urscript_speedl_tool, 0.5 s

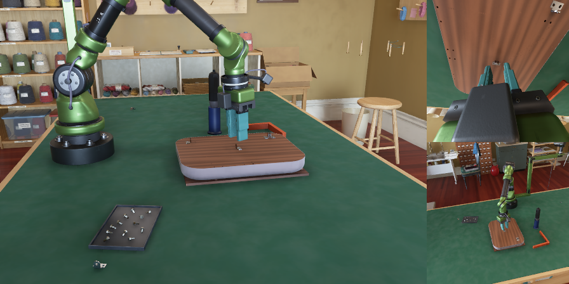R 59 295 955, 6 100 4, -53 0 85, 28. Camera 375, 0 32 95, 100 1 0

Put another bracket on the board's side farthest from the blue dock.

speedl(in_tool([-0.001, 0.001, 0.009, 0.02, 0.12, 0.45]), a=5)
rq_move(178)
